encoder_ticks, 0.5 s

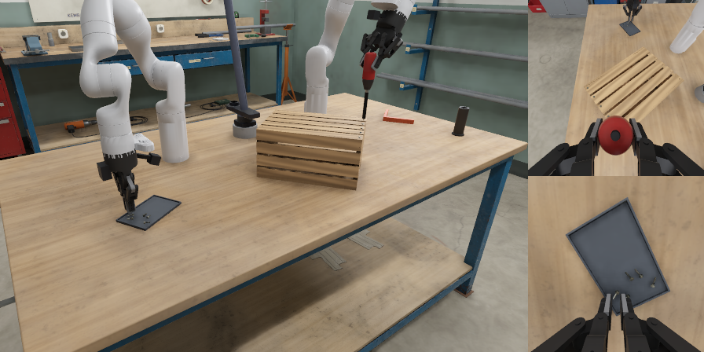R joints -56 37 -22 116 25 31 108, 357 -582 46, 0 1 -100, 100 2 0, 11. L joints -22 19 -32 90 -25 71 -90, 475 149 344, 0 -55 -83, -100 1 0, 37. Camera 1245 -787 534, -73 52 -44, 58 82 0
1407,2475,1798,3367,2337,2406,3274,11,1801,2262,1689,3069,1764,2855,1029,37

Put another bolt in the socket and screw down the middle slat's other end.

1430,2481,1810,3382,2345,2382,3251,11,1799,2265,1689,3078,1763,2846,1035,27
